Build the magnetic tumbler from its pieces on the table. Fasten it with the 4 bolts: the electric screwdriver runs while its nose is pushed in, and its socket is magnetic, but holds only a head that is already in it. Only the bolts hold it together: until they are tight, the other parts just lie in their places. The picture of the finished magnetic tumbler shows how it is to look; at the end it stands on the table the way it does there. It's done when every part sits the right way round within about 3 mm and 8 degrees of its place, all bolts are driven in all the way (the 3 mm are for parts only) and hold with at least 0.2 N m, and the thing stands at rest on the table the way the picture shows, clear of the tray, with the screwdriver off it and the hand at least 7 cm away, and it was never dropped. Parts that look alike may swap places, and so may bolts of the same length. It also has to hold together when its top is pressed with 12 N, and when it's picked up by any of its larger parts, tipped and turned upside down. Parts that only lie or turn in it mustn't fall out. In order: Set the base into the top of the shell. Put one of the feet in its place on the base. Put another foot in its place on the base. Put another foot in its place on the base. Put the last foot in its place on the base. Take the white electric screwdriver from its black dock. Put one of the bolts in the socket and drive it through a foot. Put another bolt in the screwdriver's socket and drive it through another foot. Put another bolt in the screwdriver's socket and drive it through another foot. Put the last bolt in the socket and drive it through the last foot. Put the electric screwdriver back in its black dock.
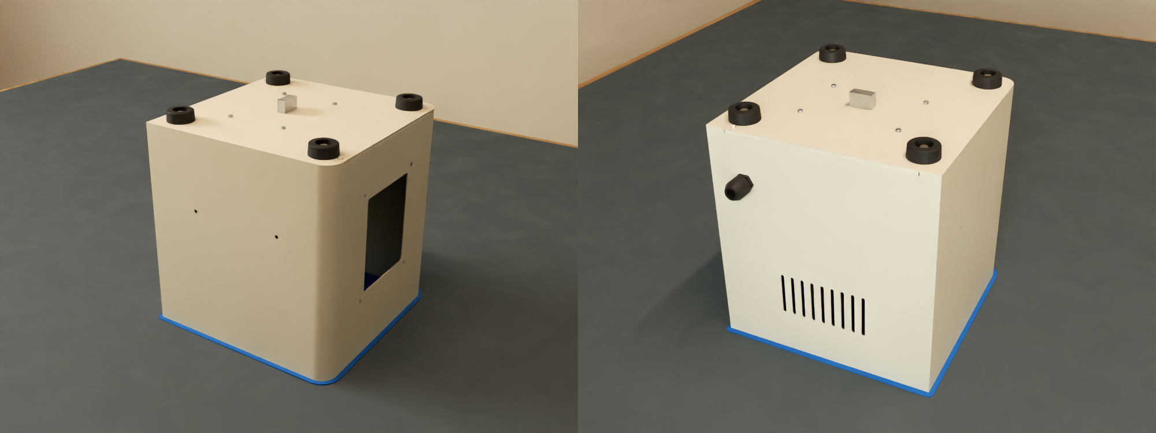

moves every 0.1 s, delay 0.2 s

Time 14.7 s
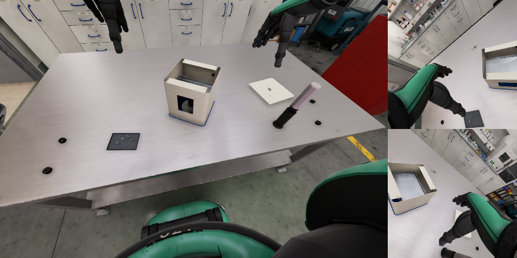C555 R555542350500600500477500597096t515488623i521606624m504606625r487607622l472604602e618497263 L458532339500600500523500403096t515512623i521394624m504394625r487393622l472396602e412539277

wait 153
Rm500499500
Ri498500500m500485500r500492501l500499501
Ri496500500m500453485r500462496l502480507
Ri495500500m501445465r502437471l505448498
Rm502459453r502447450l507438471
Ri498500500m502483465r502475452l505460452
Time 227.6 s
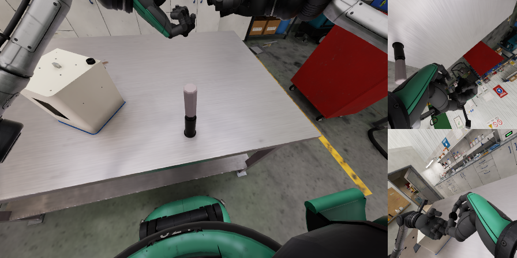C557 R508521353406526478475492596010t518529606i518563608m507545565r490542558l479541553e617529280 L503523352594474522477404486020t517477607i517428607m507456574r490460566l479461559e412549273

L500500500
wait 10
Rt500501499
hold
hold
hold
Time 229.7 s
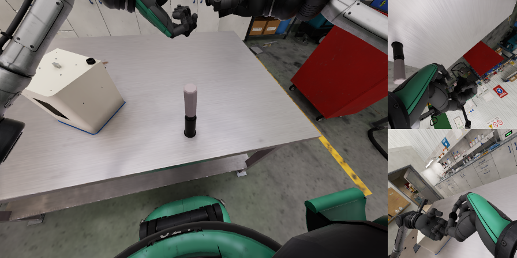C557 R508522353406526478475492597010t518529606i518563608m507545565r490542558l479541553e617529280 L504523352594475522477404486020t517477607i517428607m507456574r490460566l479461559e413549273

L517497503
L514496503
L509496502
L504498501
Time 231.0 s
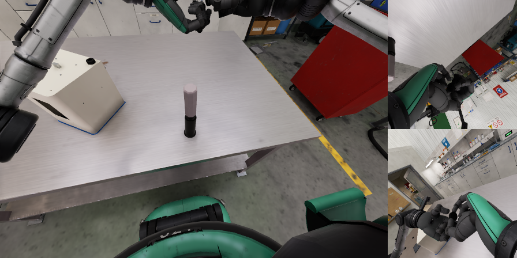C557 R508522353406526478475492596010t518529606i518563608m507545565r490542558l479541553e617529280 L512521354594475522477404486018t517476607i517429608m507456574r490460566l479461559e419547277

Li501506500
Lt500499500i501506500
Lt500504500i501505500
Lt500502499i500501499
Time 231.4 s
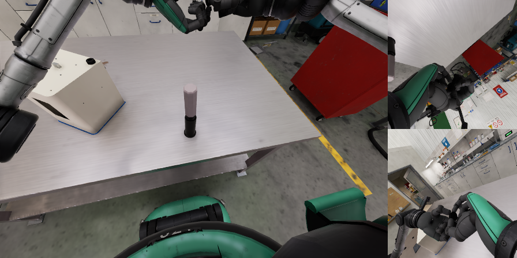C557 R508522353406526478475492596010t518529606i518563608m507545565r490542558l479541553e617529280 L512521354594475522477404486011t517473607i518437608m507456574r490460566l479461559e418547277

Lt500498499i500502498m500500499r500500499
Lt500495499i500503498m500500497r500500497l500500497
Ri501495498 Ll501500497
Li501504499m500500497r500500497
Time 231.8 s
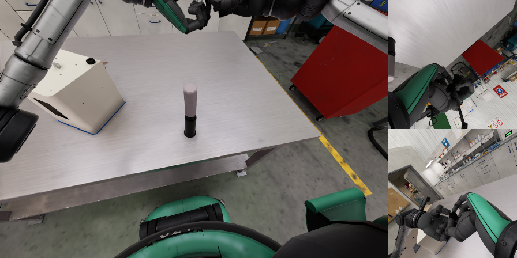C557 R508522353406526478475492596010t518529606i518563608m507545565r490542558l479541553e617529280 L512521354594475522477404486011t517473606i518438608m507456574r490460565l479461559e419547277

Lm500500497r500500497l501499498
Lm500500497l500500498
Lm500500497r500500497l500500498
Lm500500497r500499498l500499498
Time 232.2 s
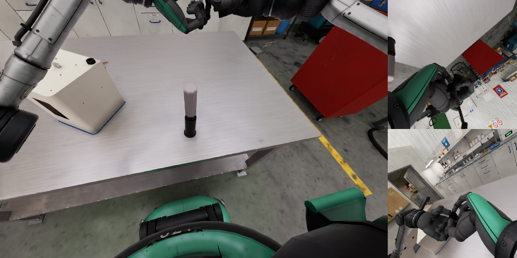C557 R508522353406526478475492596010t518529606i518563608m507545565r490542558l479541553e617529280 L512521354594475522477404486009t517472607i518438608m507456570r490460561l479460555e418547277

Lr500499498
Lm500499498l500499499
Lr499499499
hold
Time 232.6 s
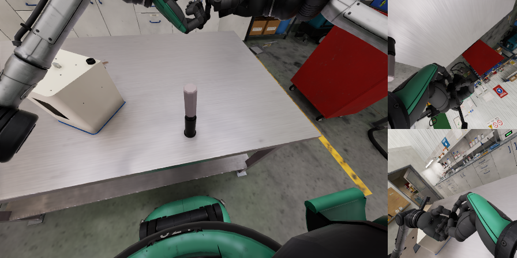C557 R508522353406526478475492596010t518529606i518563608m507545565r490542558l479541553e617529280 L512521354594475522477404486010t517472607i518438608m507455565r490458558l479459553e418547277

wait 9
Rt500501500i500496498
Ri500499499
Rt500499500i500501500
hold
Rt500497500i500502500
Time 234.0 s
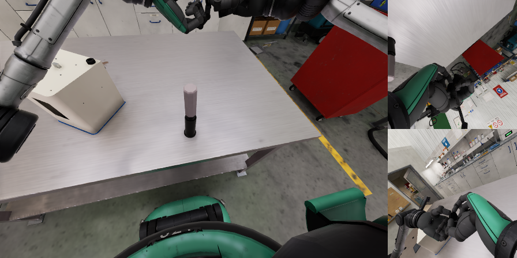C557 R508522353406526478475492596010t518529607i518563608m507545565r490542558l479541553e617529280 L512521354594475522477404486010t517472607i518438608m507455565r490458558l479459553e418547277

Rt500497500i500502500
Rt499495500i499506500m500500501r500500501l500500501
Rt499496500i499506500m500499505r500498503l500499502
Rm500500506r500498504l500498503
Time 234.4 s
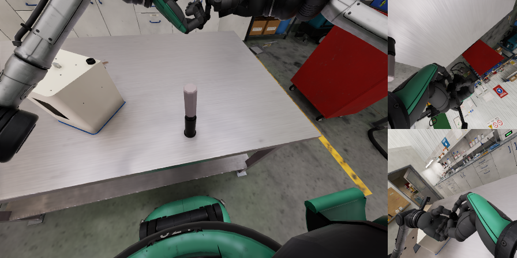C557 R508522353406526478475492596016t518525607i518567608m507545565r490542559l479541553e617529280 L512521354594475522477404486010t517471607i518438608m507455565r490458558l479459553e419547277

Rm500500506r500498503l500498503 Lt501498498
Rm500500504r500500502l501499503
Rr500500502
Rr500500502l500500502 Lt500498499
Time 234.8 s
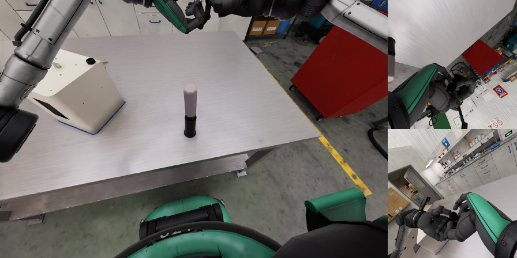C557 R508522353406526478475492596020t517522607i517571608m507544572r490539563l479539557e617529280 L512521354594475522477404486010t518471606i518438608m507455565r490458558l479459553e419547277

Rm500500501r500500502
hold
Rr500501501
hold
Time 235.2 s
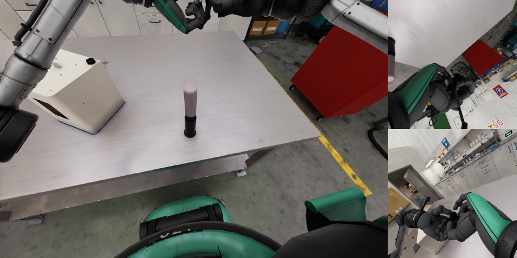C557 R508522353406526478475492596020t517522607i517571608m507544574r490540566l479539559e617529280 L512521354594475522477404486009t518471607i518438608m507455565r490458558l479459553e419547277

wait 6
Lt499498498
hold
hold
hold
hold
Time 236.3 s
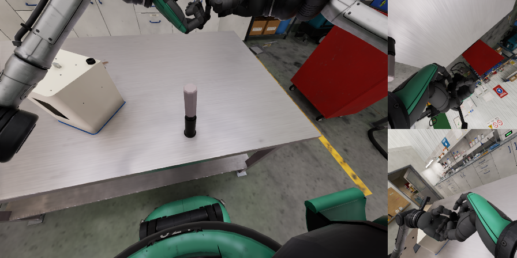C557 R508522353406526478475492596020t517522607i517571608m507544574r490540566l479539559e617529280 L512521354594475522477404486009t518471606i518438608m507455565r490458558l479459553e418547277

hold
hold
hold
hold
hold
hold
hold
hold
hold
Lt500499499
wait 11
L496499499
R501500499 L491500499500501501500
L481501499501502504500
R501499499 L472501499502503508500
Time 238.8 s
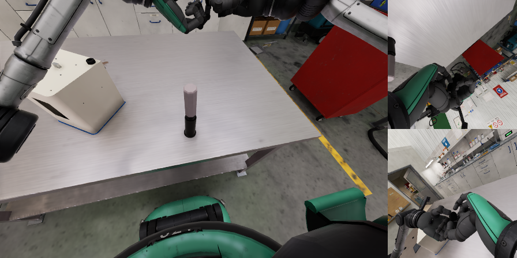C557 R508522353406526478475492596020t517522607i517571608m507544574r490540566l479539559e617529280 L510521354594475522478404486010t518471606i518438608m507455565r490458558l479459553e418547276

R502499500 L461503501504505512500e484485495
R503499500 L454505503505506516500
R503499501 L450506504505507520500
R504499501 L449506504506508522500
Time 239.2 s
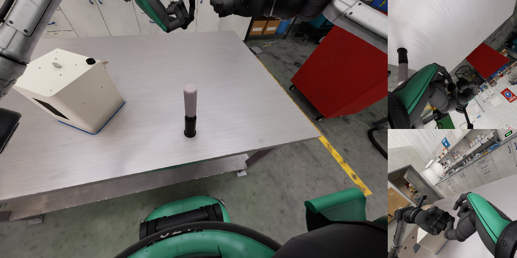C557 R509522353406526478475492596020t517522607i517571608m507544574r490540566l479539559e617529280 L497523354598488516490402483010t518471606i518438608m507455565r490458558l479459553e411542274

R505499501 L449506504506509523500
R505499501 L450507504506509524500
R505498501 L450507504506508524500
R505497501 L451507504506508524500
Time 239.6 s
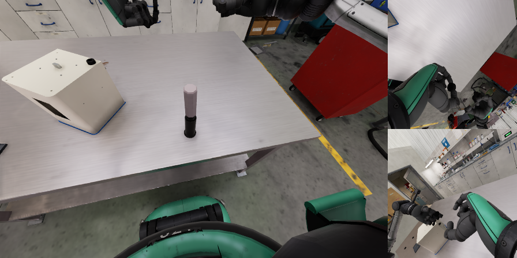C557 R511521354406526478475492597020t517522607i517571608m507544574r490540566l479539559e618529279 L472528355597523503523407473010t518471606i518438608m507455565r490458558l479459553e408532274

R505498501 L451508504506508524500
R505498501 L451510504507508524500
R505498501 L451511505507509524500e495483495
R505498500 L451510505506509524500
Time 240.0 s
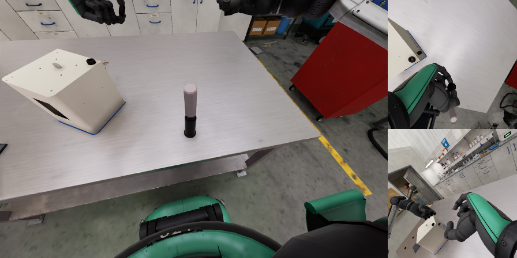C557 R513521354406526478475492597020t517522607i517571608m507544574r490540566l479539559e618529279 L450533356584555495549422461010t518471606i518438608m507455565r490458558l479459553e406524273

R505498500 L451511505506508525500
R505499501 L452514505507508525500
R505499501 L453514505507508524500
R505499501 L453514504507508524500
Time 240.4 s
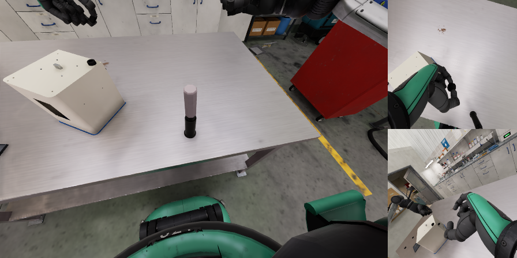C557 R515520355406526478475492596020t517522607i517571608m507544574r490540566l479539559e618529278 L428539358558581492566447447010t518471606i518438608m507455565r490458558l479459553e404520270

R505498501 L454516504507509524500
R505498500 L455518504506508524500e485503487
R505498501e502497498 L457521504506507522500
R505498501 L460522504506507519500
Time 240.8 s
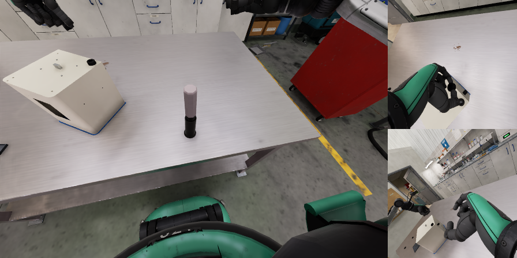C557 R517520355406526478475492597020t517522607i517571608m507544574r490540566l479539559e619529277 L407547359526596494572476435010t518471606i518438608m507455565r490458558l479459553e398521266

R504497501 L467521503505506515500
R503499500 L475520502503504511500
R503499499 L486516501502502507500
R502499500 L494510500
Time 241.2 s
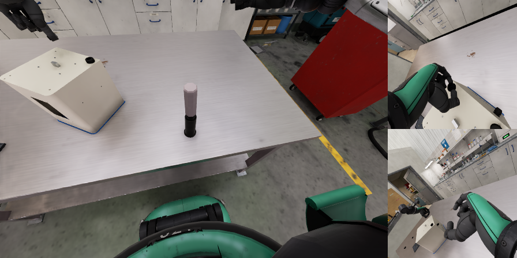C557 R519518355406526478475492597020t517522607i517571608m507544574r490540566l479539559e620527276 L391555360503600499569497428010t518471606i518438608m507455565r490458558l479459553e393524260

L498505499501500501500
R501499500 L499502499
hold
L500500500
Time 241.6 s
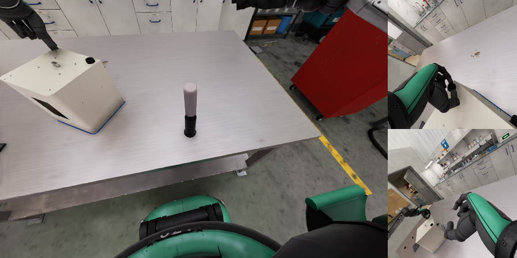C557 R519518356406526478475492596020t517522607i517571608m507544574r490540566l479539559e620527276 L390558360500600500569500427010t518471606i518438608m507455565r490458558l479459553e392525259

hold
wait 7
Li501505497
hold
Li500504498
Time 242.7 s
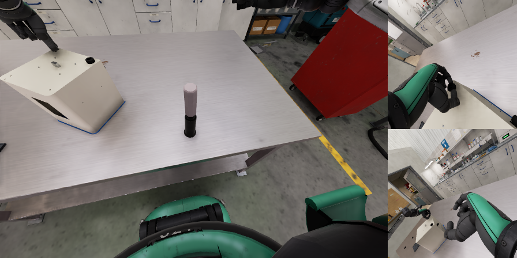C557 R520518356406526478475492596020t517522607i517571608m507544574r490540566l479539559e620527276 L389558360500600500569500427010t518471606i518438608m507455565r490458558l479459553e392526259

hold
hold
hold
hold
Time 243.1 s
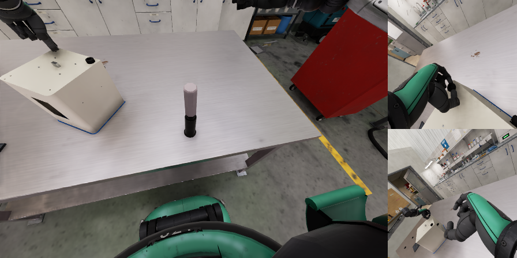C557 R520518356406526478475492596020t517522607i517571608m507544574r490540566l479539559e620527276 L389558360500600500569500427009t518471606i518438608m507455565r490458558l479459553e392526259

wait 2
L499500498
Lt499499499m500501501r500500501l500500501
L499501498i500503499
L499502498t499500499m500500502
L500503499m500500502r500500501l501501501
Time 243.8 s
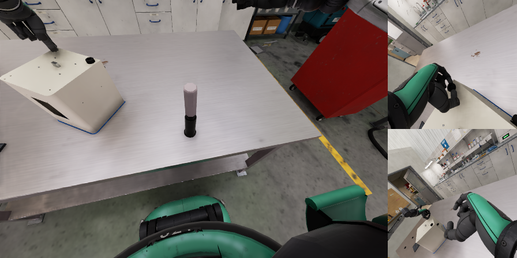C557 R520518356406526478475492596020t517522607i517571608m507544574r490540566l479539559e620527276 L389559360500600500569500427009t517471606i518438608m507456566r490458559l478459554e392526258

L500503500
L500502500t500499500
L499502499r500500501l500500501
hold
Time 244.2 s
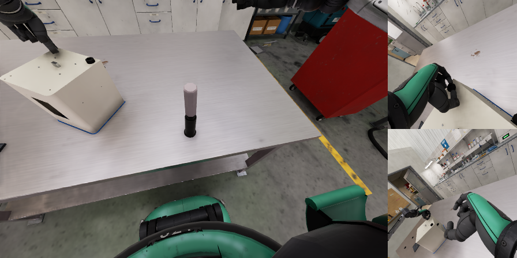C557 R520518356406526478475492596020t517522607i517571608m507544574r490540566l479539559e620527276 L389560360500600500569500427010t517472606i518439608m507456568r490458560l479460554e391526258

L500501499m500500501
L500501500
L500502500
L501502500
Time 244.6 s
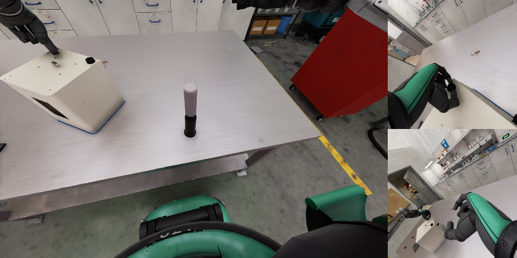C557 R520518356406526478475492596020t517522607i517571608m507544574r490540566l479539559e620527276 L389561360500600500569500427010t517472607i518439608m507456569r490458561l479460555e391527258

hold
L500501499
L500502499e500497499
L500500500
